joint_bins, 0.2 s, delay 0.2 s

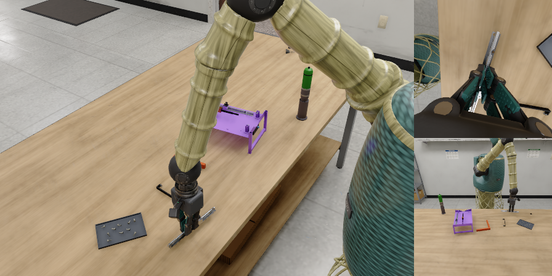R joints 137 -14 9 120 15 -15 -54, 606 -79 49, 1 0 -100, 82 -57 1, 6. Torso joints 604. Base. Camera 414 646 946, 14 -78 -61, -99 -15 -3

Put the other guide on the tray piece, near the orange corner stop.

135 141 124 129 109 121 108 1 128 128 128 128
